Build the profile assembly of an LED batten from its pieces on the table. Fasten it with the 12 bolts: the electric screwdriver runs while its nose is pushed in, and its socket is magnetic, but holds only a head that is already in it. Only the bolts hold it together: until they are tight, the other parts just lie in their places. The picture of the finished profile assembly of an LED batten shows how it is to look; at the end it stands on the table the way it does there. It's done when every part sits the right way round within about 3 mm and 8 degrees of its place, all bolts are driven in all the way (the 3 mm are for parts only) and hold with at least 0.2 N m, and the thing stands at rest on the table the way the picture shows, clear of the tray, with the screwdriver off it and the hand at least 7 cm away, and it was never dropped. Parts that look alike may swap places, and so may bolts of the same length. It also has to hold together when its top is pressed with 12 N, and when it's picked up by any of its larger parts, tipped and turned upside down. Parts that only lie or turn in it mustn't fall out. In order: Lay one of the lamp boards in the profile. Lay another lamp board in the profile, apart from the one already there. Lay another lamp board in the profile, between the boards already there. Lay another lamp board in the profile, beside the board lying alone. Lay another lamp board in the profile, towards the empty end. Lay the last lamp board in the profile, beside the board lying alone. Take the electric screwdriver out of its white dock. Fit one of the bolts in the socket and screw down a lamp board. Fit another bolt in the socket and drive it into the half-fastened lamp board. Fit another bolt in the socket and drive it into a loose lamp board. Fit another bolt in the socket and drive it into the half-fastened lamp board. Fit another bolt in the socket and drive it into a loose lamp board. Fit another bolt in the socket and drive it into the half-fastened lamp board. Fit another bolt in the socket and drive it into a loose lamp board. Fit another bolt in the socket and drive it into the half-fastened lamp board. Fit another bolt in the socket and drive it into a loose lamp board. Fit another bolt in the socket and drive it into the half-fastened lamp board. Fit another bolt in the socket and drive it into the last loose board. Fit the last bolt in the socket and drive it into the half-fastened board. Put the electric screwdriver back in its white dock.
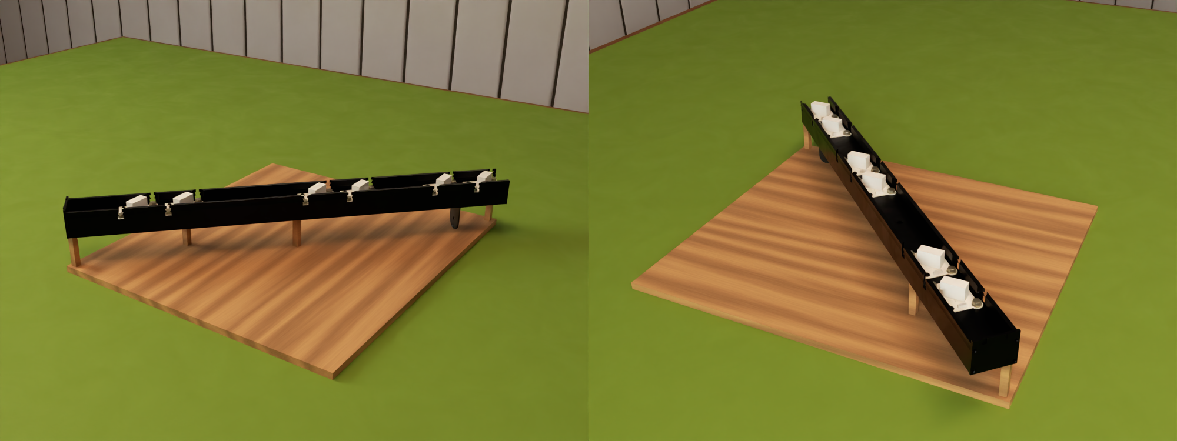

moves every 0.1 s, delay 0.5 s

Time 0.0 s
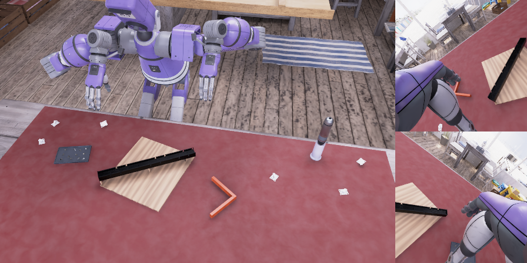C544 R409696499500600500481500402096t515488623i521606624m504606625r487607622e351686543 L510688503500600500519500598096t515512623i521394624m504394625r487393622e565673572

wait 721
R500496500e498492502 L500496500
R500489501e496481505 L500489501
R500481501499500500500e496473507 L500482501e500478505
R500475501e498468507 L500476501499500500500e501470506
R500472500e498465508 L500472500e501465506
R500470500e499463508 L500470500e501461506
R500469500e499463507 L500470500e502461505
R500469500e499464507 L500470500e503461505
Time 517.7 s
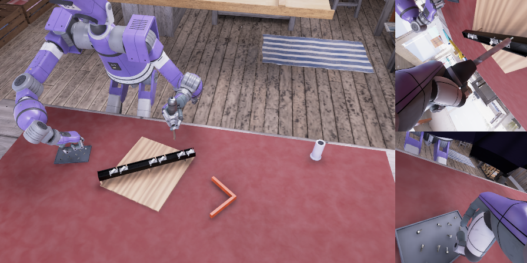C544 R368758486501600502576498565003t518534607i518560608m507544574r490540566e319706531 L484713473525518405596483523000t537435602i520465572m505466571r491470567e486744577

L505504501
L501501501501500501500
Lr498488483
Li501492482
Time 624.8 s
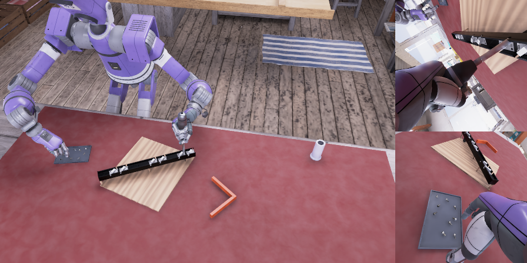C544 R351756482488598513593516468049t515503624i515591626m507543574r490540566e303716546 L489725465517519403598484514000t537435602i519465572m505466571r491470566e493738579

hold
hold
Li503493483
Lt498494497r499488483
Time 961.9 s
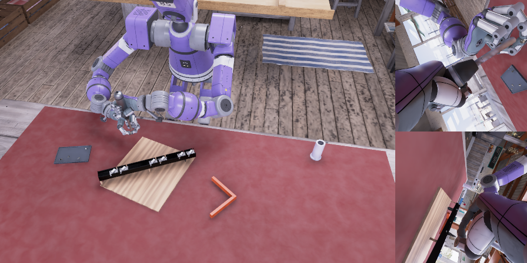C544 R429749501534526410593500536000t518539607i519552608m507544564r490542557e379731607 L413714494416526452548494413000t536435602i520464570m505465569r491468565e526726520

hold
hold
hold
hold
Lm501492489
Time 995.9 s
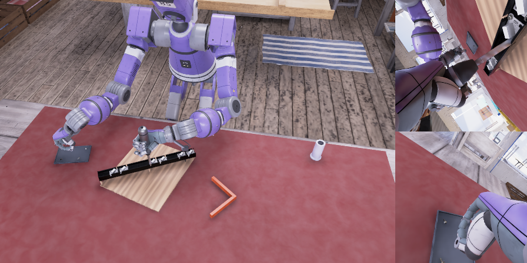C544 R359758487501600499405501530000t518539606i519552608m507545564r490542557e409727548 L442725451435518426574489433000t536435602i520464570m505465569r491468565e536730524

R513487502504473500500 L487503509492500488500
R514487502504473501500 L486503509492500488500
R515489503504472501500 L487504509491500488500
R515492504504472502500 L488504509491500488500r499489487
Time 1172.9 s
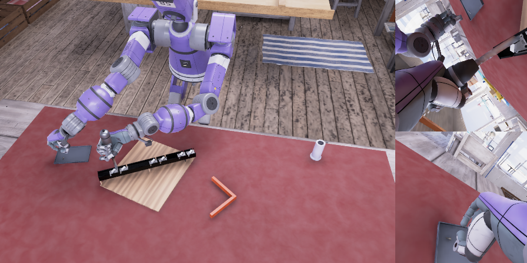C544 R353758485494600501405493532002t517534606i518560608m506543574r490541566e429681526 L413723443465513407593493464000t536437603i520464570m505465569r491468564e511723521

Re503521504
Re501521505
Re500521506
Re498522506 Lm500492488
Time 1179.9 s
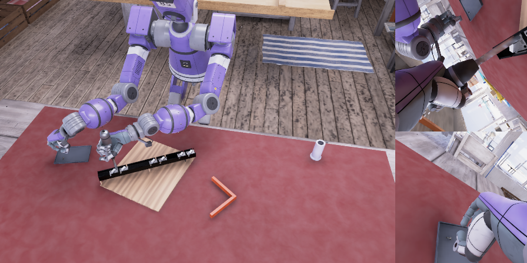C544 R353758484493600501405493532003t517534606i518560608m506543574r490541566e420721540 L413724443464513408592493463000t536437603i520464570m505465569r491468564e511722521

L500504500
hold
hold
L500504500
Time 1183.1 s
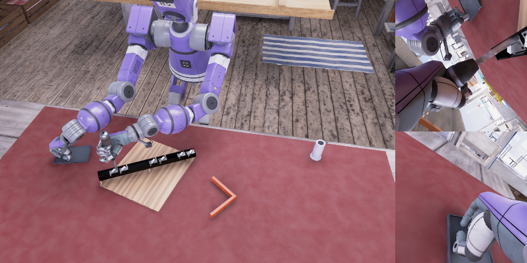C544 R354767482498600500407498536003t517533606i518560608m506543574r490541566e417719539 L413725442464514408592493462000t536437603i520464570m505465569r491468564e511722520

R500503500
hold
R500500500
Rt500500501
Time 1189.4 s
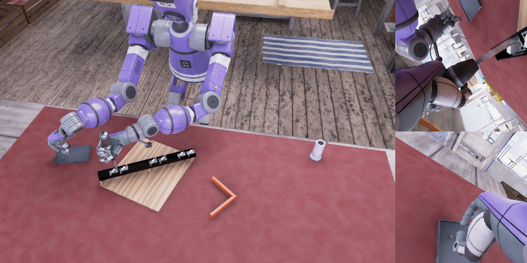C544 R354758484498600500407498536003t518534606i519561608m507543574r490540566e419720539 L412725442464514408592493462000t536437603i520464570m505465569r490468564e513720518

hold
hold
hold
hold
Lr500488490
hold
hold
hold
Li502492487
hold
hold
hold
hold
Lr499488490
hold
hold
hold
hold
hold
Lr498488491
hold
hold
hold
Lr499488490
hold
hold
hold
hold
hold
Lm501492488
hold
Li501492487
Lr500488490
hold
hold
hold
Lr499488490
hold
hold
hold
Lm500492488
hold
Li502492487
hold
hold
hold
hold
hold
Lr498488490
hold
hold
hold
hold
hold
Lr499488490
hold
hold
hold
hold
hold
hold
Li501492487r500488490
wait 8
Lr499488489
Li502492487
hold
hold
hold
hold
Lr498488490
hold
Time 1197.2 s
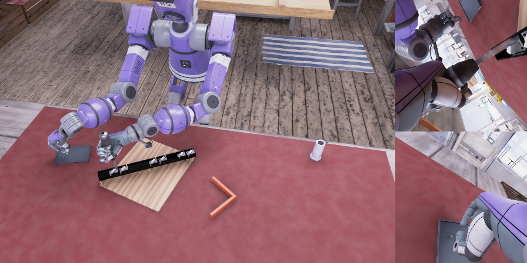C544 R354758484498600500407498536003t518534606i519561608m507543574r490540566e419720539 L412725442464514408592493462000t535437603i520464570m505465569r491468564e512720518

hold
hold
Lr499488490
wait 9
Lr500488490
hold
Li501492487
hold
hold
hold
hold
Lr499488490
hold
Re506496496
Re513492492
Re515490490 L501505500
R500500500e514489491 Li502492487
Re513488491
Re512487491
Re511486491 Lr498488491
Re510485492
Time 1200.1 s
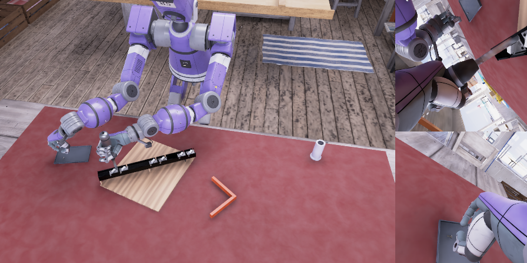C544 R354758484498600500407498536003t518534606i519561608m507543574r490540566e422718537 L412725442464514408592493462000t535437603i520464570m505465569r491468564e512719518

Re508484492
Re507483493
Re505483494 Lr499488490
Re503486495
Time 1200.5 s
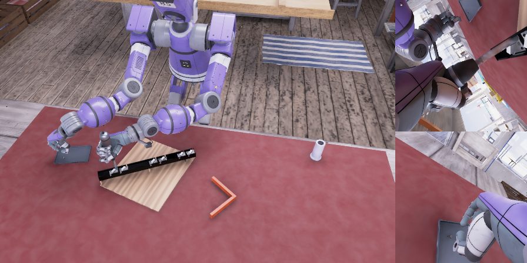C544 R354758484498600500407498536003t518534606i519561608m507543574r490540566e427713533 L412725442464514408592493462000t536437603i520464570m505465569r491468564e512720518

hold
hold
hold
hold
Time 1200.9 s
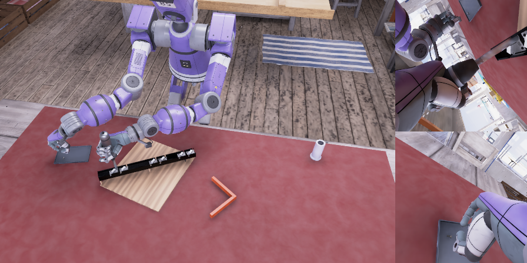C544 R354758484498600500407498536003t518534606i519561608m507543574r490540566e431706530 L412725442464514408592494463000t535437603i520464570m505465569r490468564e512720518

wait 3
Lr500488490
hold
hold
Li501492487r499488490
hold
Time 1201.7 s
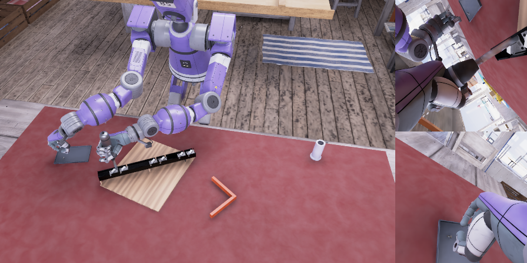C544 R354758484498600500407498536003t518534606i519561608m507543574r490540566e432702529 L412725442464514408592493462000t535437603i520464570m505465569r490468564e512720518

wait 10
Li502492487
hold
hold
Lr498488490
hold
hold
hold
hold
R500501499500499500500 Lr499488490
R500503499500498500500
R500505499501497501500
R500506498501496501500
R500506498500496501500
R500506498500497501500e501508502
R499506498500497501500
R499506499500496501500
R499505499500496501500 Lr500488490
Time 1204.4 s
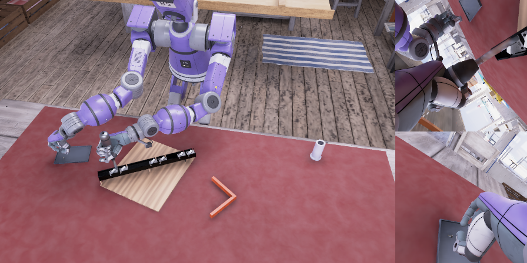C544 R354759484497600500406497533003t518534606i519561608m507543574r490540566e432703529 L412725442464514408592493462000t535437603i520464570m505465569r491468564e512720518

R500506499
R499506499500498500500
R499506499500497501500e500508503
R499506500500497501500
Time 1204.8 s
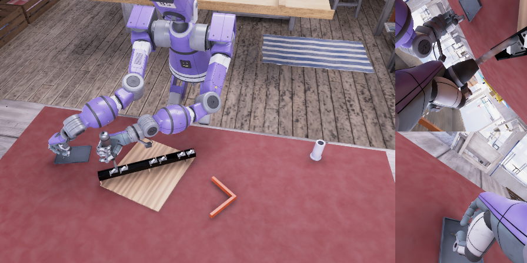C544 R354762483496600501404496528003t518534606i519561608m507543574r490540566e433706530 L412725442464514408592493462000t535437603i520464570m505465569r491468564e512720518

R500506499
R500506499500499500500 Lr499488490
R499506499e497506503
R500504499500499500500
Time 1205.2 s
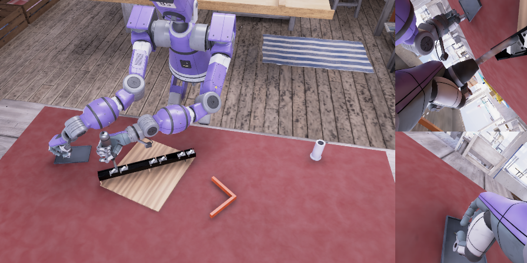C544 R354764483495600500403495524003t518534606i519561608m507543574r490540566e433707530 L412725442464514408592493462000t535437603i520464570m505465569r491468564e512720518

R500503500
R500503500e498505503
R500503500
R500503499
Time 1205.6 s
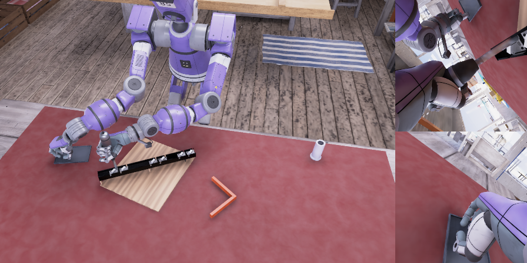C544 R353767483494600500402494521003t518534606i519561608m507543574r490540566e433710531 L412725442464514408592493462000t535437603i520464570m505465569r491468564e512720518

Re497505503 Lr498488490
R500503500
R500504500 Li501492486
R500500500
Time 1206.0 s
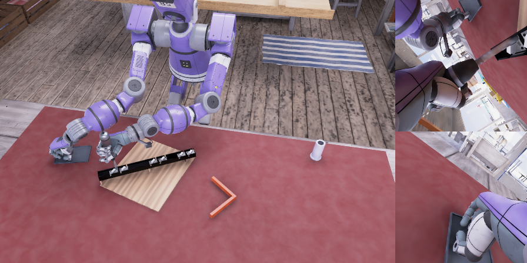C544 R353768483494600500402494520003t518534606i519561608m507543574r490540566e432712532 L412725442464514408592493462000t535437603i520464570m505465569r491468564e512720518

hold
hold
hold
Lr499488490
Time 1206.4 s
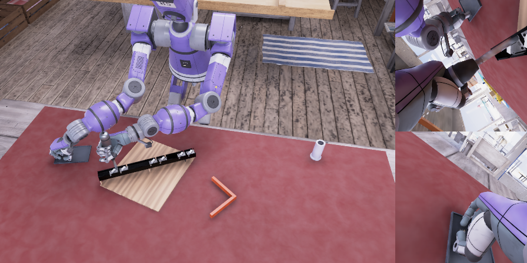C544 R353769482494600500402494520003t518534606i519561608m507543574r490540566e431714533 L412725442464514408592493462000t535437603i520464570m505465569r491468564e512720518

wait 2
Rt500504500i500496500
Rt500505500 Lr500488490
R500500500i500495500
Ri500495500
Ri501495500
Rt500501500i501496500
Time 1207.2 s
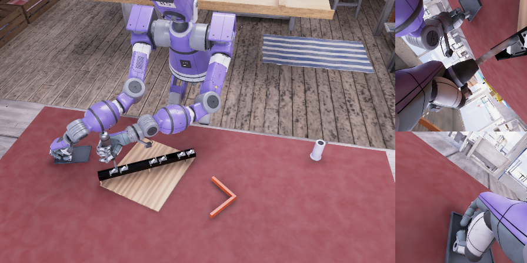C544 R353769482494600500402494520003t518534606i519560608m507543574r490540566e431714533 L412725442464514408592493462000t535437603i520464570m505465569r491468564e512720519

Rt500503500
Rt500504500i500499500
R500499499t500501499i500498499
R500497499t500502497i500496497m500500497r500500497e498503502
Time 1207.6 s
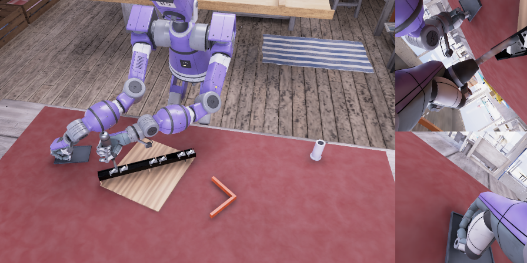C544 R354769482494600500402494520000t518539606i519554608m507543574r490540566e431714533 L412725442464514408592493462000t535437603i520464570m505465569r491468564e512720518

R499495500i501495497
R499494501t501504498i501495497m500500497r500500497 Li502492487r499488490
R500491501m500500497r500500497e501502501
R501487503m500500497r500500497e502505502
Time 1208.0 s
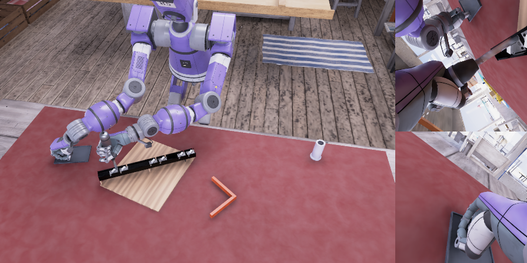C544 R354769482494600500402494520000t517540607i519553609m507543574r490540566e431714533 L412725442464514408592493462000t535437603i520464570m505465569r491468564e512720518

R500485505m500500497r500500497e503505502
R501484503m500500497r500501497e502504501
R500486502m500500497
R500492501 Lr498488489
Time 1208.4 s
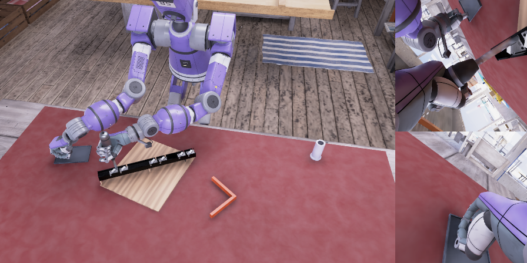C544 R353766483494600500402494520000t517539606i519552608m507544571r490540563e431714534 L412725442464514408592493462000t535437603i520464570m505465569r491468564e512719518

R500498500m500501498r500501499
hold
Lr499488490
hold
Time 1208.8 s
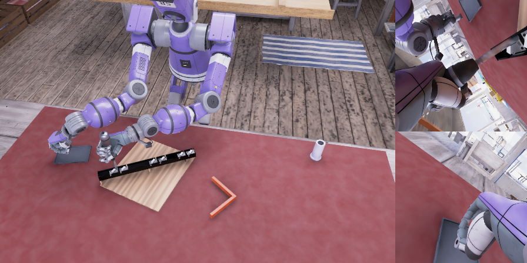C544 R354759484494600500402494520000t517539606i519552608m507544567r490541559e433716535 L412725442464514408592493462000t535437603i520464570m505465569r491468564e512719518

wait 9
L500502501
L500497502
L503498498503501502500
L506502492508501506500
L509504488512500508500i501492486
L510505487513500509500
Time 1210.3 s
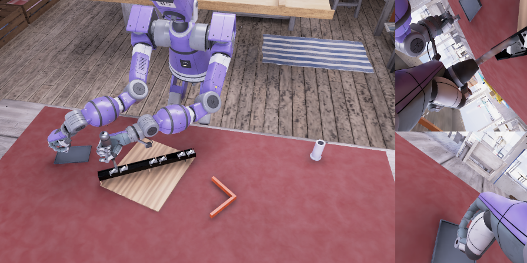C544 R354758484494600500402494520000t517539606i519552608m507545564r490542558e433716535 L412725442464514408592493462000t535437603i520464570m505465569r491468564e512719518

L510506487513500509500
L509506487513499508500
L509506487513500508500
L508507488513500508500r500488491
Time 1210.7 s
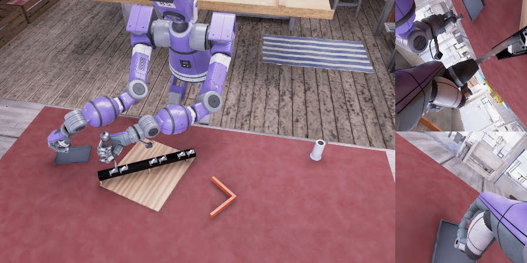C544 R354758484494600500402494520000t517539606i519552608m507545564r490542558e433716535 L414725441462517409592499462000t536437603i520464570m505465569r491468564e514718517

L505504492509500506500
Rt500504498 L502498497
L500489500498500498500r499488490
L499480502493500495500
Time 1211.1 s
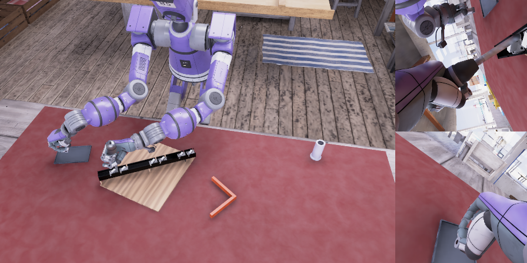C544 R354758484494600500402494520000t517539606i519552608m507545564r490542558e433716535 L418728435460529413592518464000t535437603i520464570m505465569r491468564e516713514

L496477506491500493500e515480487
L493478510491500492500
L491477512491500492500
L490475514489501492500i502492486
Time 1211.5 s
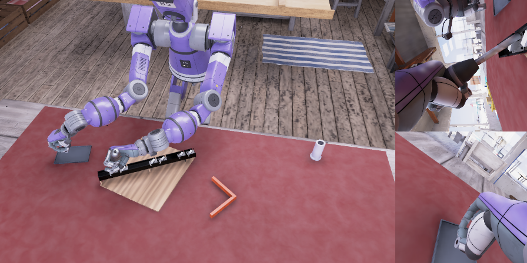C544 R354758484494600500402494520000t517539606i519552608m507545564r490542558e433716535 L420730432457536417589530467000t535437603i520464570m506465569r491468564e513715516

L490474514489501491500
L491474513489500491500r498488490
L493477510490500493500
L496487506
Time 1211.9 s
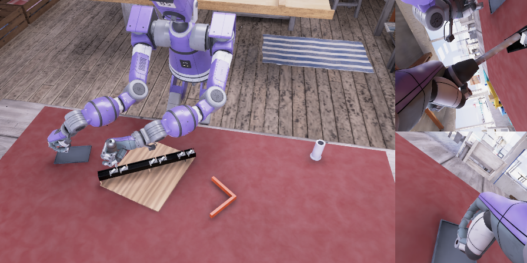C544 R354758484494600500402494520000t517539606i519552608m507545564r490542558e433716535 L418721434460528413592517464000t535437603i520464570m506465569r491468564e518708511

L499496502499500499500
hold
hold
hold
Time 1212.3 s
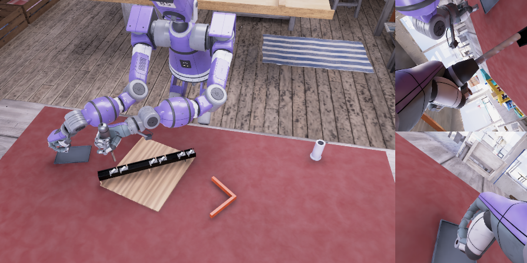C544 R354758484494600500402494520000t517539606i519552608m507545564r490542558e433716535 L414709440462517409592498462000t536437603i520464570m506465569r491468564e517706511

hold
hold
hold
Li501492486r499488490
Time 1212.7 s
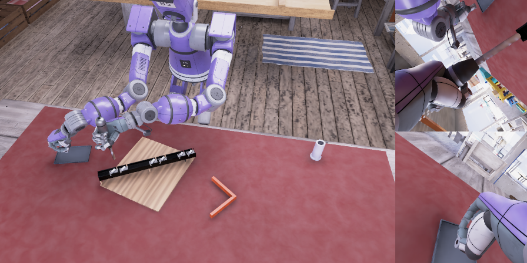C544 R354758484494600500402494520000t517539606i519552608m507545564r490542558e433716535 L413706441463513408592493462000t536437603i520464570m506465569r491468564e517706511

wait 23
Ri501495497
hold
hold
hold
Lm499492489
hold
hold
R500496500e497503502
R501489500
R501478500e495501501 Lm500492488
R501463500e491499500
R500454501e487496499 Lm501492488
R501450500t500504499e483493498
R501458500e482492499
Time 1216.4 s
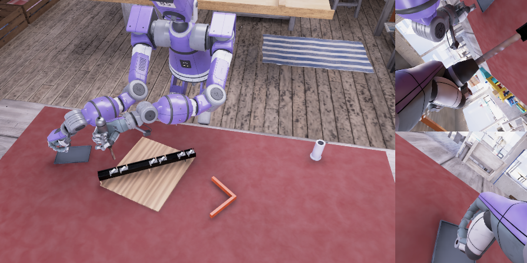C544 R354757484494600501402494520000t517539606i519552608m507545564r490542558e432717535 L413706441463513408592493462000t536437603i520464570m505465569r491468564e517706511

R500470501e484493499
R500485501
R500494500
Li502492486
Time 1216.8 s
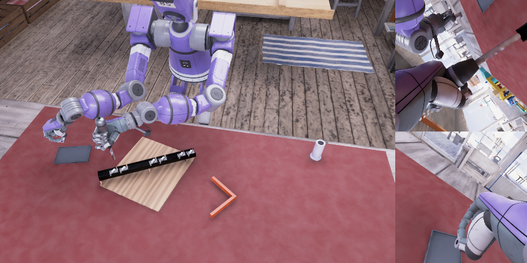C544 R354740484494600500402494520000t517539606i519552608m507545564r490542558e429716535 L413706441463513408592493462000t536437603i520464570m505465569r491468564e517706511

hold
hold
hold
R499499499e495500501
